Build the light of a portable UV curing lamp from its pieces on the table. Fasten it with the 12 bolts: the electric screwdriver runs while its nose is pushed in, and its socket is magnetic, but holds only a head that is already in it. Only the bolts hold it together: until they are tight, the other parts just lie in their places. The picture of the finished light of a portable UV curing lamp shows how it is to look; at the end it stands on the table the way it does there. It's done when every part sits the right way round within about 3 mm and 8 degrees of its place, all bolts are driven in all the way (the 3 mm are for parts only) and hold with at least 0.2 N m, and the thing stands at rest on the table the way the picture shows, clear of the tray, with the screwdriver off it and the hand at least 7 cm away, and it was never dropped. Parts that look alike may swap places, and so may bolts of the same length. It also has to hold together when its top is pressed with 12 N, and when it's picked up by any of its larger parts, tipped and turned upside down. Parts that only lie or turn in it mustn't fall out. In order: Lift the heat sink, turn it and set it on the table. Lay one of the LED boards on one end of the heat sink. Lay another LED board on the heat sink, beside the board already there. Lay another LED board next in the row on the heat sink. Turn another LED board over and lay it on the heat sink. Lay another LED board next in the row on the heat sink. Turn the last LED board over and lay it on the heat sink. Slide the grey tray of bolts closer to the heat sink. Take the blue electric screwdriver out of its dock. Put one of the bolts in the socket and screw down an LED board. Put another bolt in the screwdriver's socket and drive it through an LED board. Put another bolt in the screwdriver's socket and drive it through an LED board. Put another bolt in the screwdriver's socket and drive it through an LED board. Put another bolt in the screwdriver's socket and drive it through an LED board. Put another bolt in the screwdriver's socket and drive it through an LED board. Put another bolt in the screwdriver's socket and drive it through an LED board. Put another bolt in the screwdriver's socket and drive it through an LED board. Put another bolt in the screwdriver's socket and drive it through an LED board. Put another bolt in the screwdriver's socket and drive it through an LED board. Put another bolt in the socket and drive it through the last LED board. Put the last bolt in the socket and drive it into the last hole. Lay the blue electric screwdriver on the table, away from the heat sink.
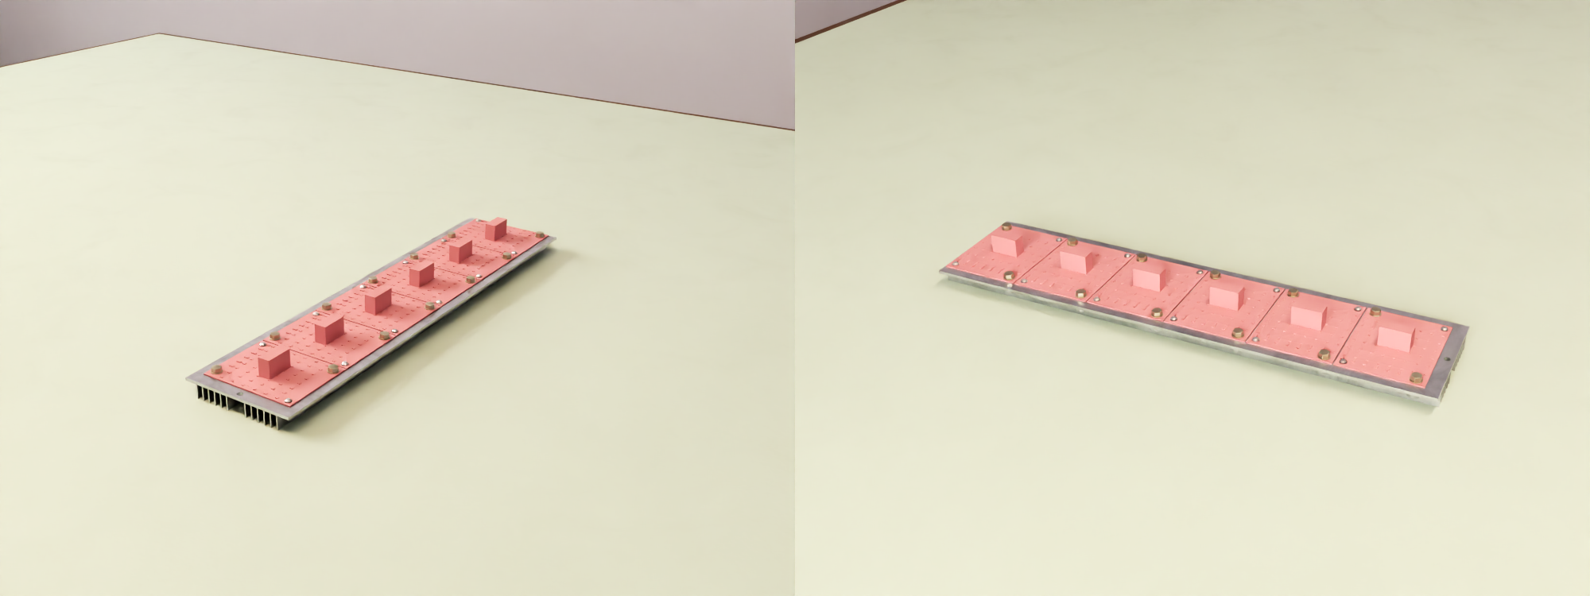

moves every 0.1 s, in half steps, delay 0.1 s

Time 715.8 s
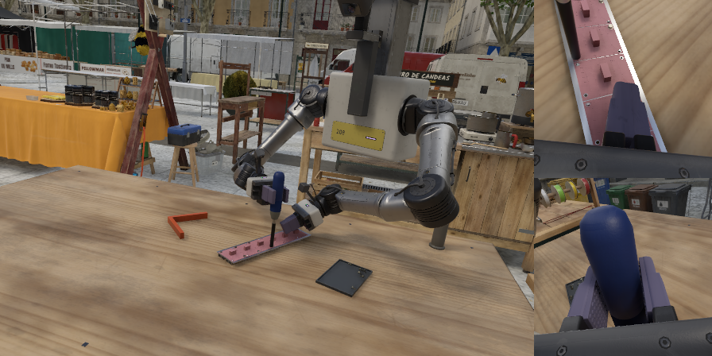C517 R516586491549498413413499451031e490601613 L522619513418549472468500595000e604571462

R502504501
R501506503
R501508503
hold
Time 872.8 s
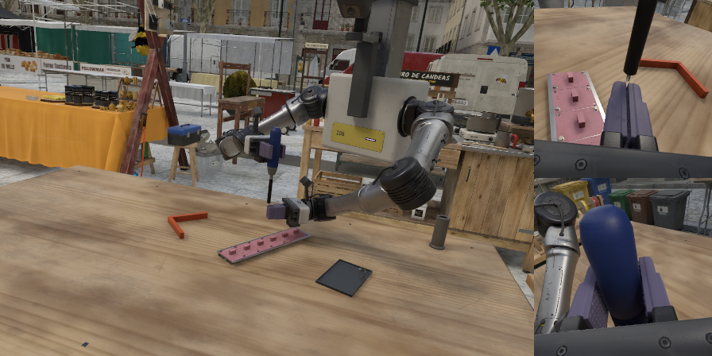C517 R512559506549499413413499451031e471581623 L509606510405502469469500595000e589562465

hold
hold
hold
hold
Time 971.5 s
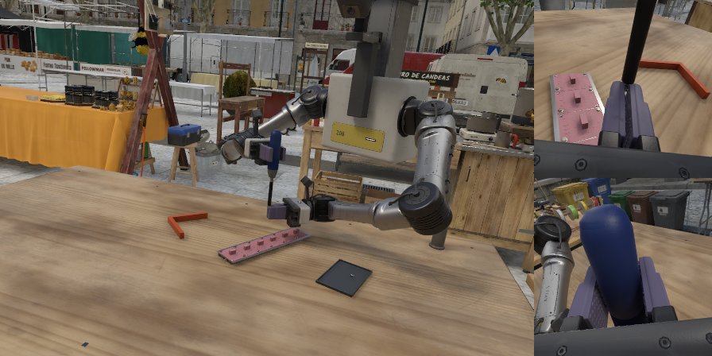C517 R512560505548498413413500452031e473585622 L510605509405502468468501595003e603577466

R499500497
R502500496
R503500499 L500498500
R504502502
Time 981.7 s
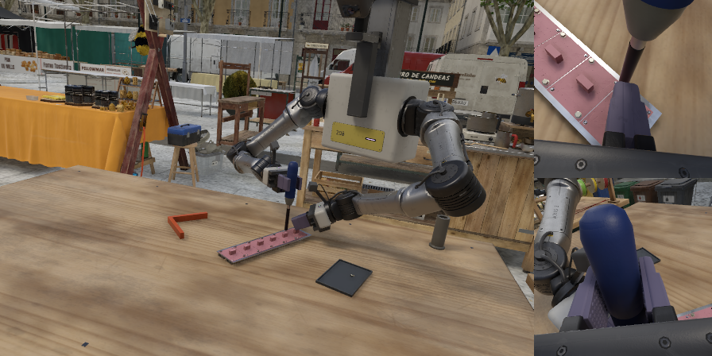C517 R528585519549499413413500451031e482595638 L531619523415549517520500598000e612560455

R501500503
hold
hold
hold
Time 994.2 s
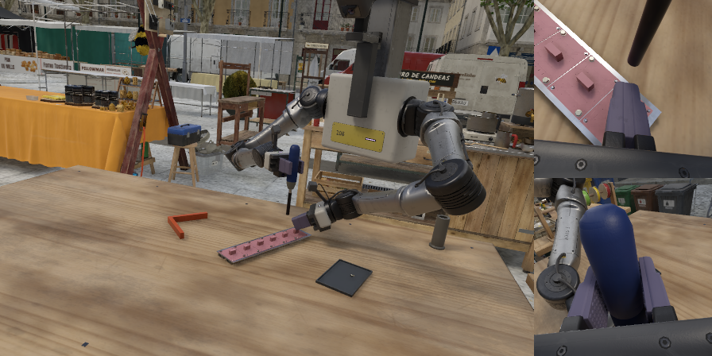C517 R528571520549498413413500451031e481594635 L531618522416552517520499598000e612559455

L509462482510494464500
L525474457513492453500
L541494429513490444500
L553504412514486439500e504366497
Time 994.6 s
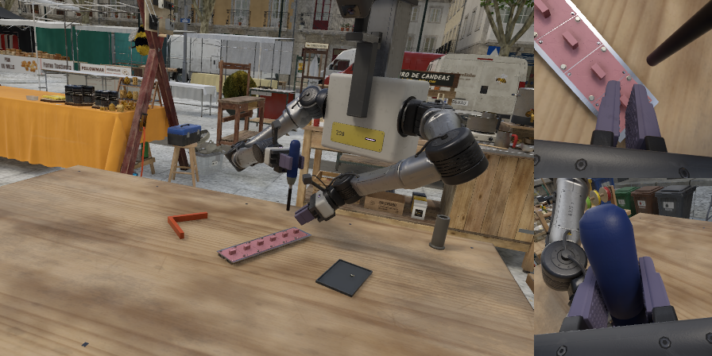C517 R528569520549498413413500451031e481594634 L535612517432571519513487598010e607541452

L553504411511486440500e494370511
L545504422509486448500
L537504434503486459500e475410526
L533502441501488464500e499456511
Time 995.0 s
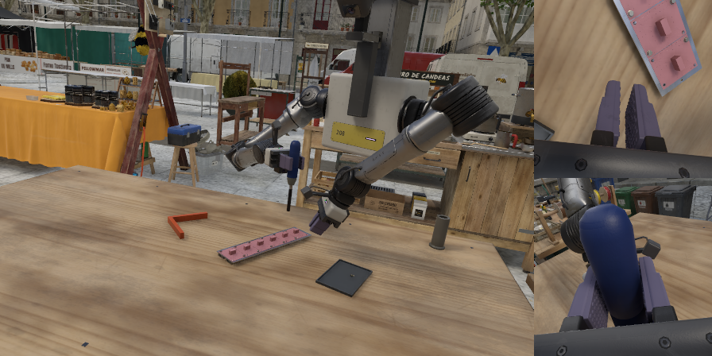C517 R528569520549498413413500451031e481594635 L545613500461590520497477597010e606514454

L537506442502488462500e516484499
L540502433500486457500e526498493
L545502427499482450500e540520485
L551498416497480444500e544536480
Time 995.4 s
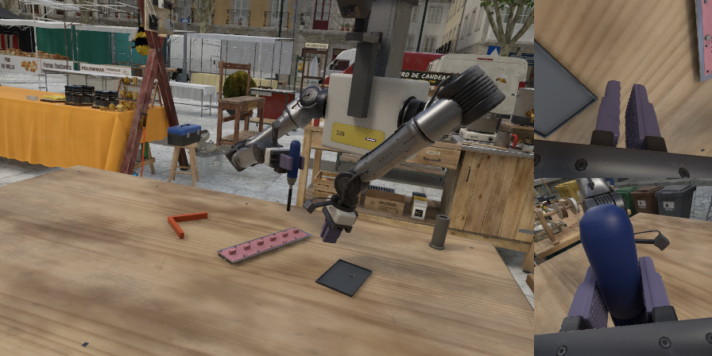C517 R528569520549498413413500451031e481594634 L553613487486598517481480596010e608508454

L555502411496480444500e539546482
Re494494499 L556508419492482446500e524550485
L551518432491484452500e512552490
L537532459493490469500e509552491
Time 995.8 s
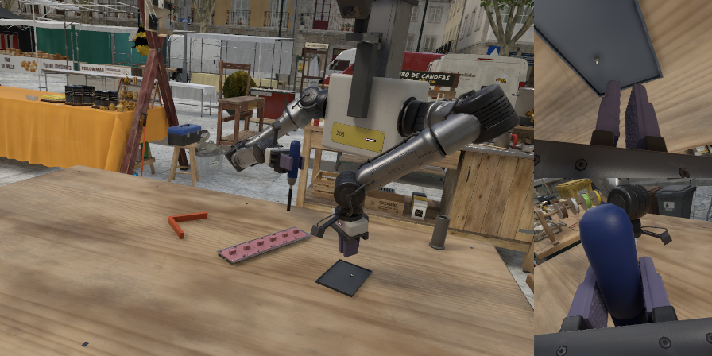C517 R528569520549498413413500451031e481594634 L564614470522596515463494593010e616517451

L524544485e513554493
Re500496500 L516538499
L511528501e511532497
R498496499 L503510499
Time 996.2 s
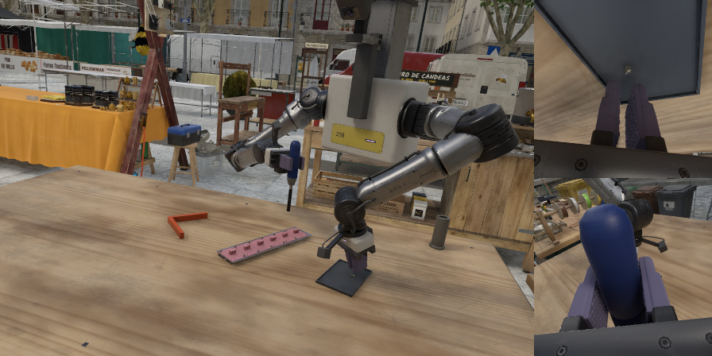C517 R528569520549498413413500451031e480595634 L569621467530594514460499592010e618527450

hold
hold
hold
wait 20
L502504501
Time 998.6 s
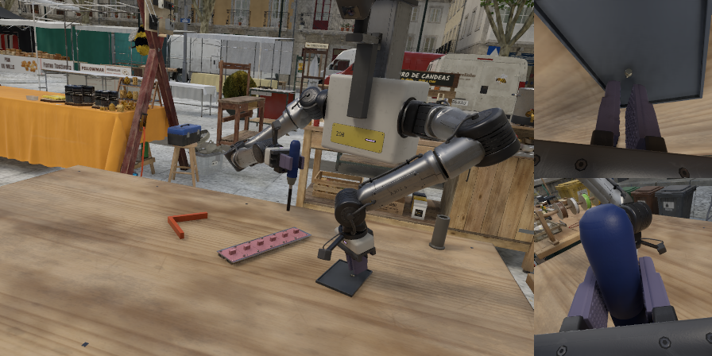C517 R528569520549498413413500451031e480594634 L569622467530594514460500592010e619529449

L504510502e507514499
Re501494503 L505514503
L506514501e513524498
Re502484505 L503508499
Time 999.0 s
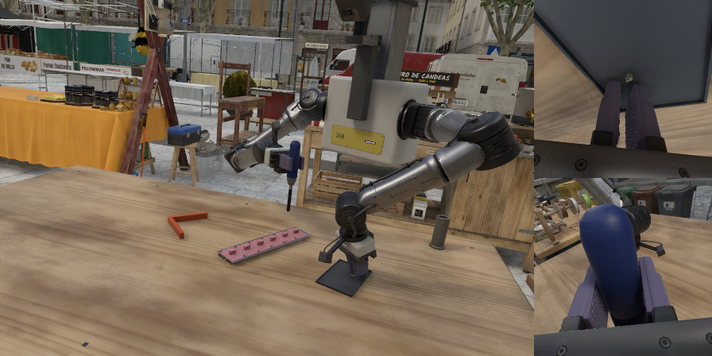C517 R528569520549498413413500451031e480596634 L570624467530594514460500592010e620531449

L504512502e514528498
L500504500
Le514524498
Re499494502
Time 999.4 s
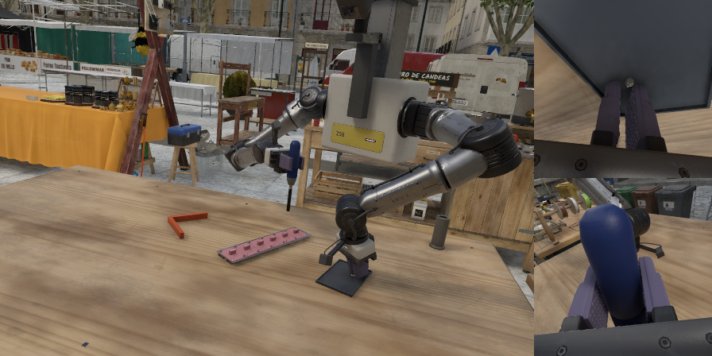C517 R528569520549498413413500451031e480594634 L571626467530594514460500592010e622535449

L502502501500500500497e506510501
Re501490503
hold
hold
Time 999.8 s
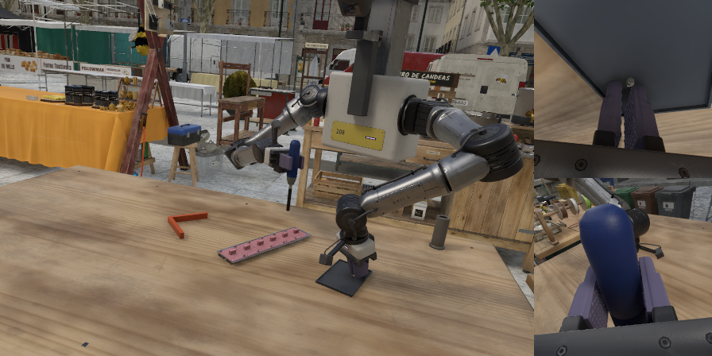C517 R527569520549498413413500451031e480592635 L571626467530594513460500592005e624537449

L500502500500500500497
hold
hold
hold
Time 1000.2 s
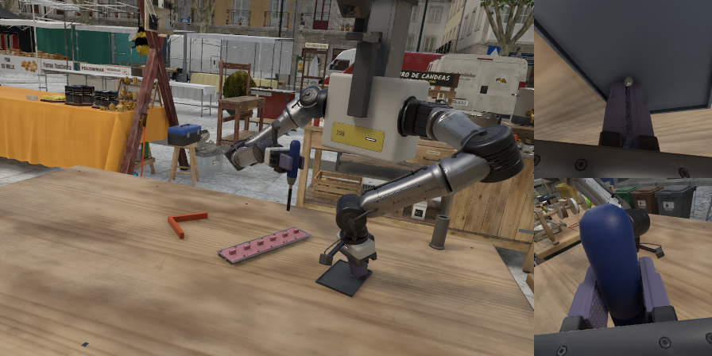C517 R528569520549498413413500451031e480593634 L571626467530595513460500592002e624537449

hold
L500502500500500500509
hold
hold
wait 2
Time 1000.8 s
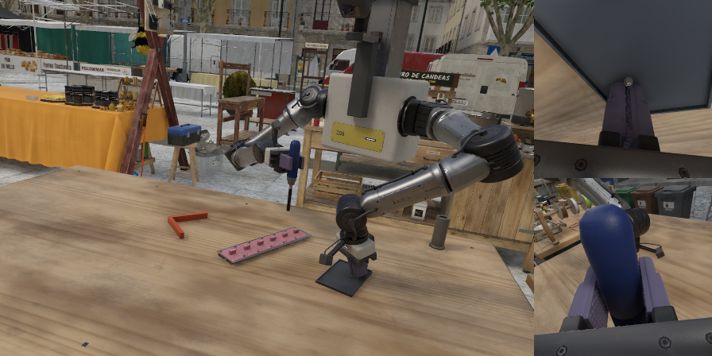C517 R528569520549498413413500451031e480593634 L571626467530595513460500592002e624537449

hold
hold
L502502501500500500509
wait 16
Re491490500
Re471466499
Re458448498
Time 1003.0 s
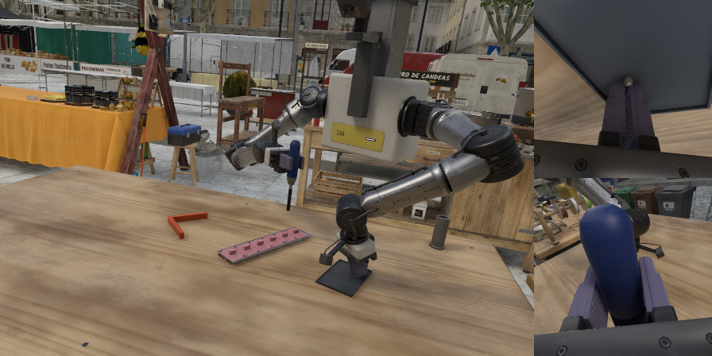C517 R528569520549498413413500451031e480593634 L571626467529595513460500592003e624537449

Re459444497
Re466452496
Re473460495
Re478466495
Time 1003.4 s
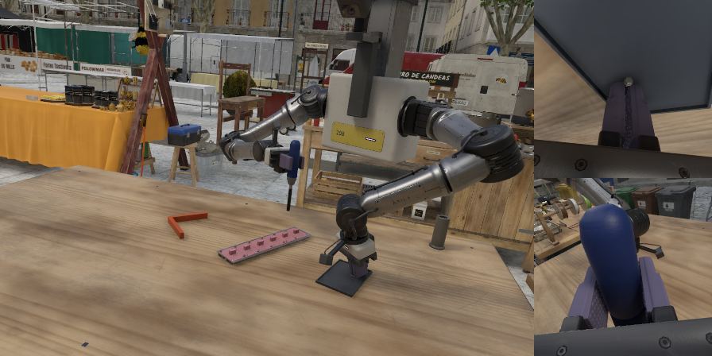C517 R528569520549498413413500451031e472583634 L571626467530595513460500592003e624537449

Re482472495
Re487476495
hold
Re490482497
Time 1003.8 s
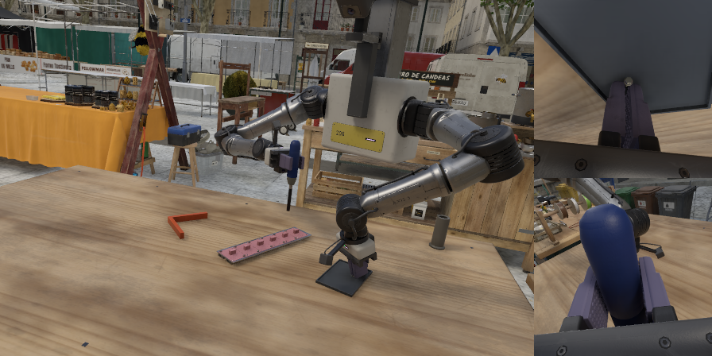C517 R528569520549498413413500451031e468577633 L571626467530595513460500592003e624537449

hold
Re493486496
hold
hold
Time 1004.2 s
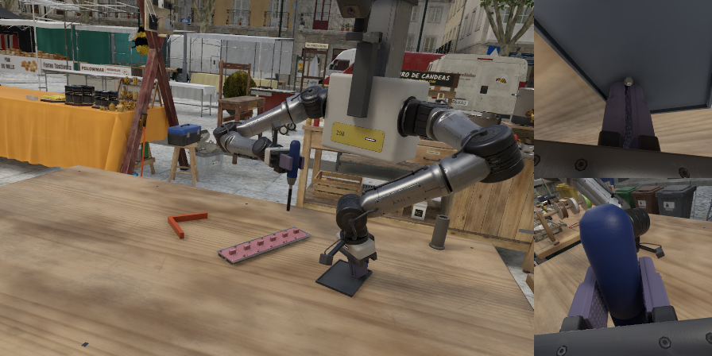C517 R528569520549498413413500451031e467574632 L571626467530595513460500592003e624537449

hold
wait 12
R499496493 L500494500498500504500
R497488480 L499480497496500512500
R492474460 L494458495492500523500e543470495
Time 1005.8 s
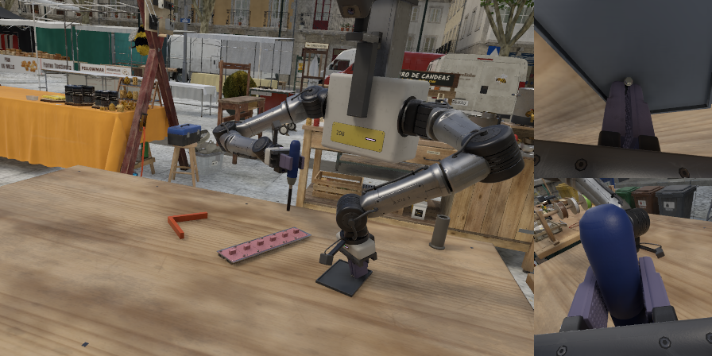C517 R528569519549498413413500451031e467574632 L571626467529595513460500592003e625537449

R487460434e490480436 L489434494488502536500
R483452417 L478426504483504550500
R484450415e492466419 L465434520482504556500
R484460431 L449456541479502557500
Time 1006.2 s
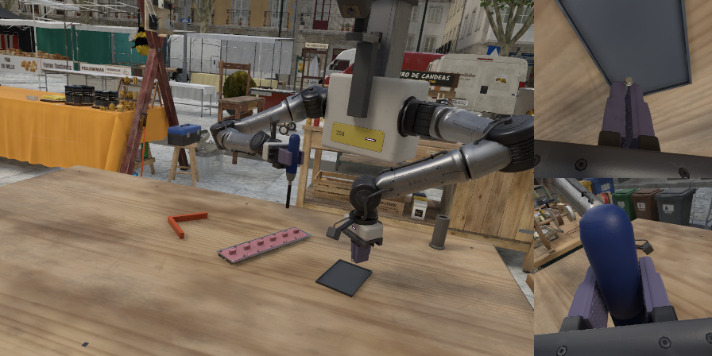C517 R525562507549498413413500451031e465569620 L569614467505600504462498592003e636530448

R485470451 L435474561478502559500
R488482471 L424486573478504559500
L419490577477504560500
L419490577477504560500
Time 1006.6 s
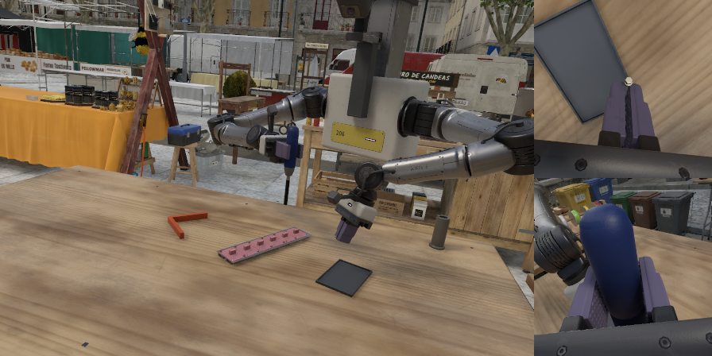C517 R523555496549498413413500451031e463563609 L556607478465593489465498594003e639533449

L422490576477504560500
L422488572478502554500
L423490561482500547500
L427496545488500532500
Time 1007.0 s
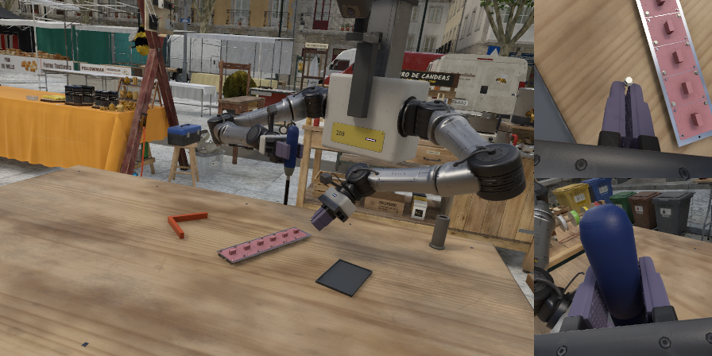C517 R523555496549498413413500451031e463563609 L540605493431568477468499595003e628549450

L433504528
L444506516
L459504510
L477504506500500500500
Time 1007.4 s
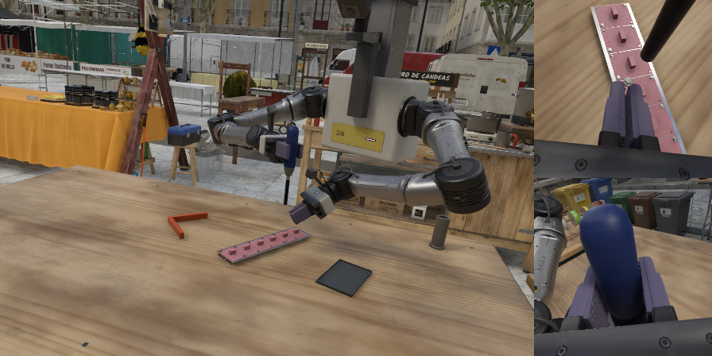C517 R523555496549498413413500451031e463563609 L526605500422556474468500595003e614558454

L490502502
hold
hold
L500500500
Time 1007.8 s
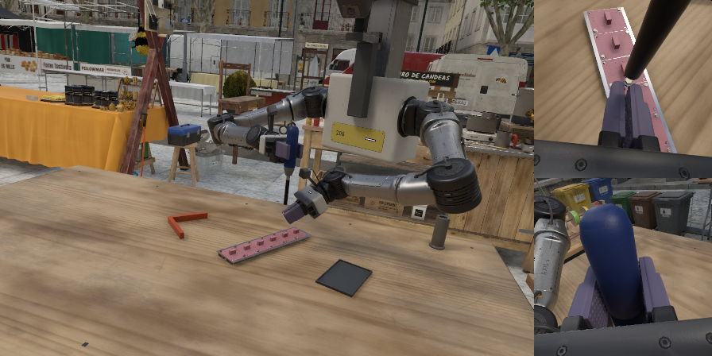C517 R523555496549498413413500451031e463563609 L523605501422556474468500595003e611558455

hold
R500498500
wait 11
R498506504
R495516506
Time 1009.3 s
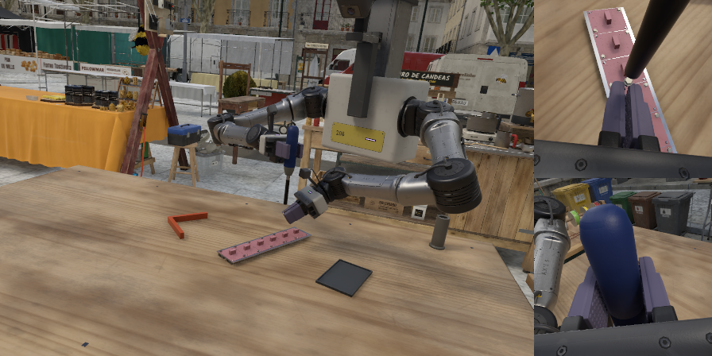C517 R523555496549498413413500451031e463563609 L523605501422556474468500595003e611558455

R495522506
R495518504
R497514501 L500498500
R500512500 L500500500
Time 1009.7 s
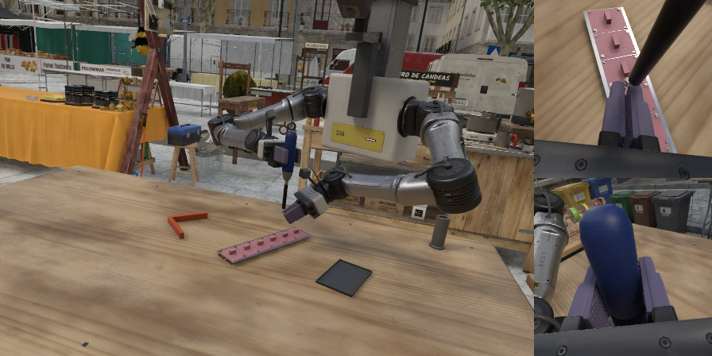C517 R522559497549498413413500451031e464564611 L523605501422556474468500595003e611558455

R500508500 L498500499495500509500
R500506500 L496500498492500520500
L496500498491500529500
R499504502 L495500497491500531500
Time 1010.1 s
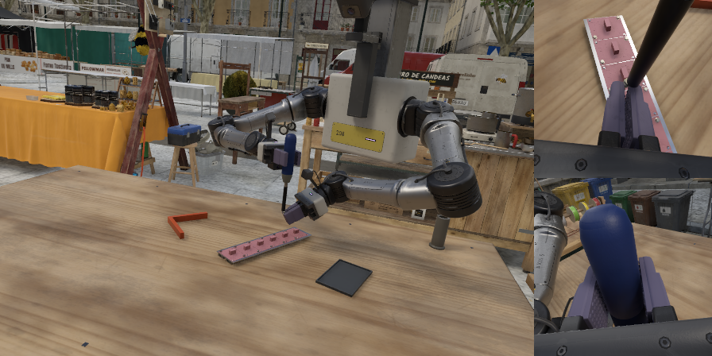C517 R522561497549498413413500451031e464565611 L522606501417548472468500595003e612561455

L495498497490500533500
R500504500 L493498496488500532500e511532510
L495498497488500532500
R500504500 L495496497491500531500
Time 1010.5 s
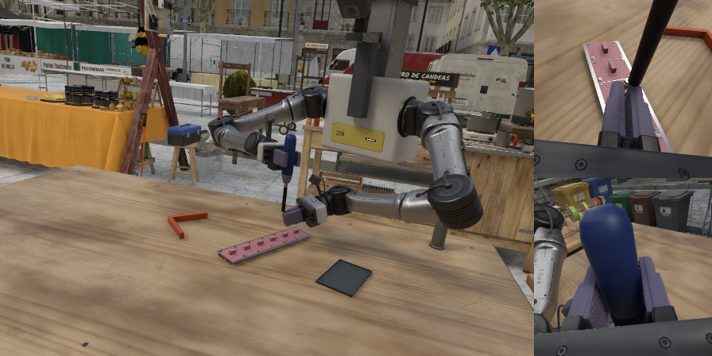C517 R522561497549498413413500451031e464565611 L521606500409526469468501595003e616569458

L494494499491500531500
L492494498491500531500
L494494499492500523500
L496496498496500512500
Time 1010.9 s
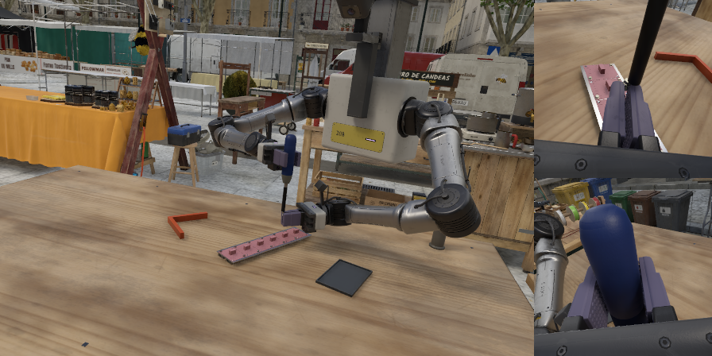C517 R522561497549498413413499451031e464566611 L520606500405505468468500595003e617575460

hold
hold
R500500500
R500494500
R500488500
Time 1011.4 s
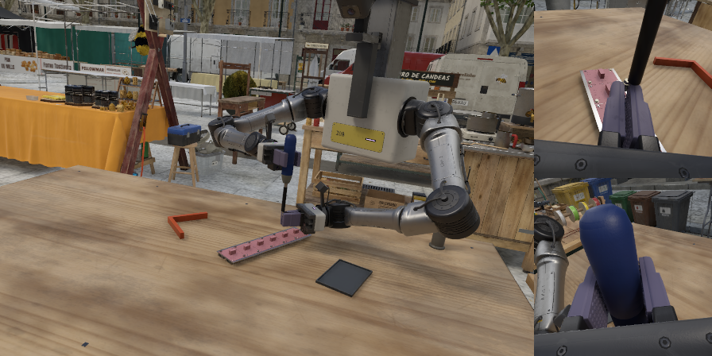C517 R522561497549498413413499451031e464565611 L520606500405502468468500595003e617577461

R501488498 L500498500
R501488498
hold
hold
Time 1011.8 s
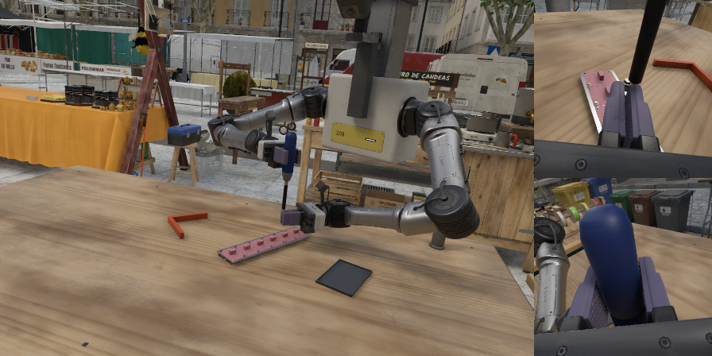C517 R522559497549498413413500451031e464565611 L519605500405501468468500595003e617576461

hold
hold
hold
R500500500
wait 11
R499500497
R497504492
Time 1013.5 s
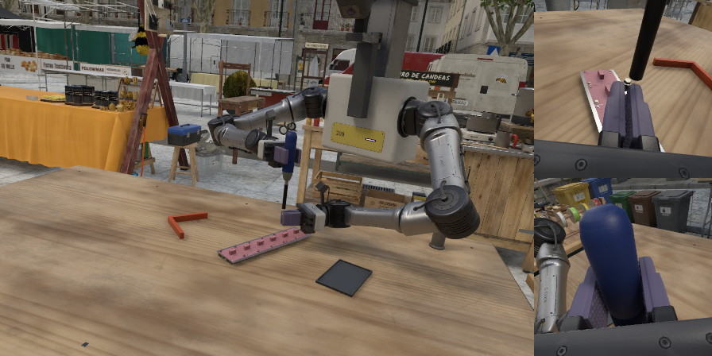C517 R522559497549498413413500451031e464565611 L520605500405502468468500595003e617577461

R497506492
R500506496
R502504501
R504504502
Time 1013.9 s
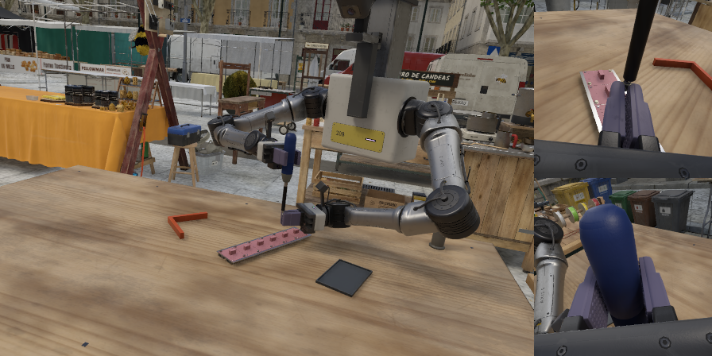C517 R522560496549498413413500451031e464565610 L520605500405502468468500595003e617577461

R501502503
R497502501
R496500500
R495500497 L498496499499500502500
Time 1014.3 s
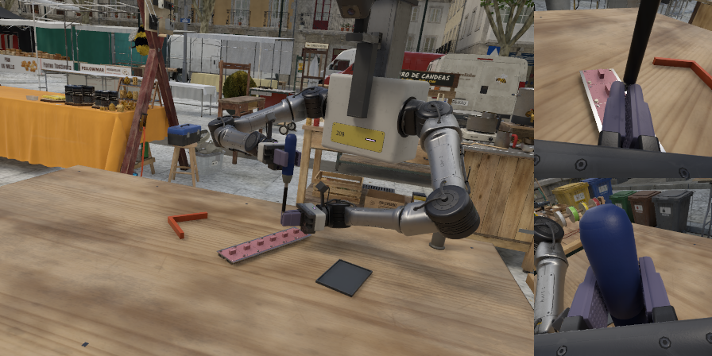C517 R522561496549498413413500451031e464565610 L520606500405502468468500595003e617577461

R497500496
R500500496 L500498500
R503500499
R504500502
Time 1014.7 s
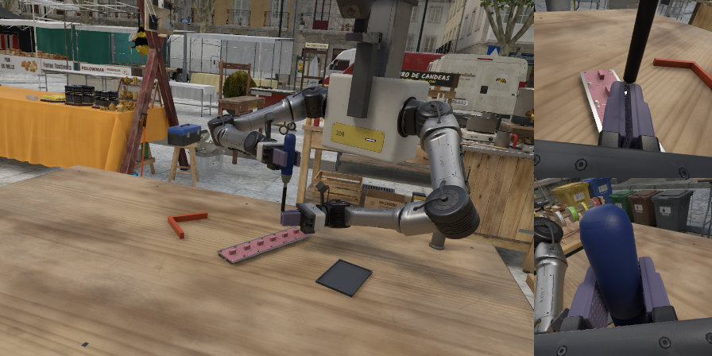C517 R521561496549498413413500451031e464564610 L519606500405502468468500595003e617577461

R504502502
R500506500
R498508499
R496510498
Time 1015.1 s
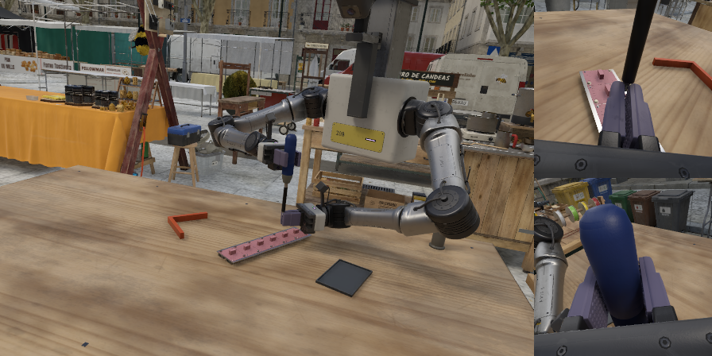C517 R522561496549498413413500451031e464565610 L520606500405502468468500595003e617577461

R498510499
hold
R498506499
R499506497
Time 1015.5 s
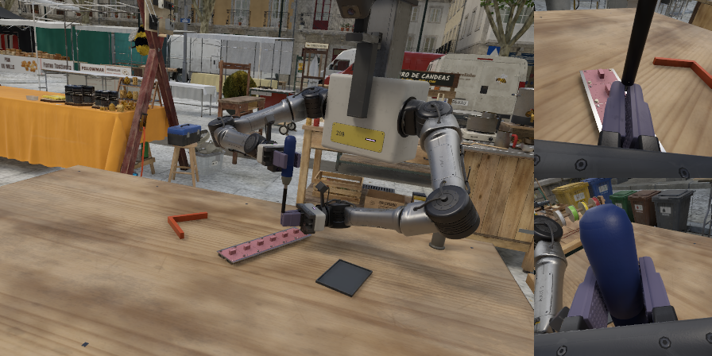C517 R522562496549498413413500451031e464565610 L520606500405502468468500595003e617577461

hold
hold
R500502500
R500498500 L500500500500500500500
